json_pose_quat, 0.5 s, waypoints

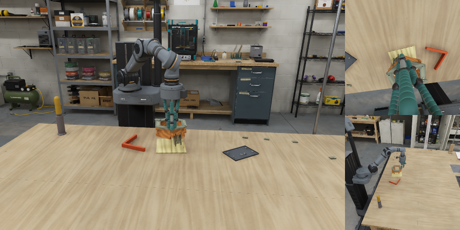R 567 318 148, 0 0 -100, 60 -80 0, 20. Base. Camera 1679 417 595, -94 -8 -33, -9 100 0
{"arm": {"position": [0.567, 0.318, 0.148], "rotation": [0.002, -0.948, -0.317, -0.001], "gripper": 0.020}, "base": [0.000, 0.000, 0.000]}

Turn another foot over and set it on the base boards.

{"arm": {"position": [0.567, 0.318, 0.145], "gripper": 0.014}}
